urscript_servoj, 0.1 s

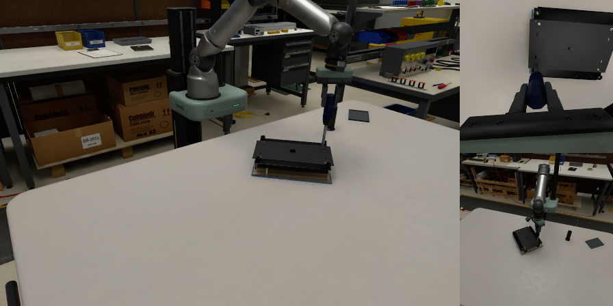R joints -22 39 -14 77 10 65 -135, 630 142 219, 0 0 -100, -62 -79 0, 29. Torso joints 495. Base. Camera 1289 -777 576, -71 53 -46, 60 80 1
servoj([-0.3919, 0.6768, -0.2484, 1.3445, 0.1693, 1.1362, -2.3496])
rq_move(189)
set_torso([0.495])
set_base([0.000, 0.000, 0.0000])

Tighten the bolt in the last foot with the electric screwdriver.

servoj([-0.3905, 0.6840, -0.2468, 1.3472, 0.1714, 1.1298, -2.3513])
rq_move(255)
